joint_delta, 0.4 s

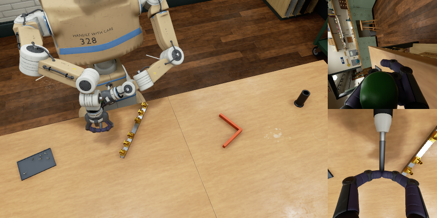R joints 107 5 -115 69 -73 22 80, 467 -140 95, -1 0 -100, 26 96 0, 0, tips 0 -8 130, 0 5 130. L joints 53 6 -72 85 -45 3 41, 289 -165 67, -22 -88 -42, 12 41 -91, 0, tips 0 4 140, 0 19 68. Torso joints 425. Base. Camera 1150 -151 1131, -54 24 -81, 40 92 1

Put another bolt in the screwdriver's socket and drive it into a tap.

R500500500502500499501526t500486500i500514500 L504498499499496500501500t500493498i498471451 B500500500
